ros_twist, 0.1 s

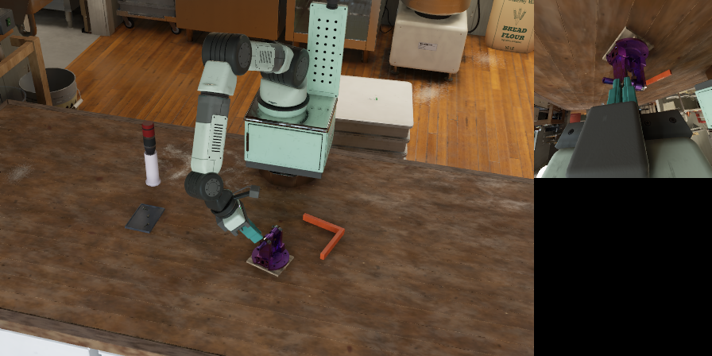R 467 4 112, -25 53 -81, -90 -44 -2, 6. Camera 1693 292 1228, -79 -17 -59, -23 97 3

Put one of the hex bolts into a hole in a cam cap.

twist: {linear: {x: -0.008, y: 0.007, z: 0.001}, angular: {x: 0.00, y: 0.00, z: 0.00}}
gripper: {position: 0.000}
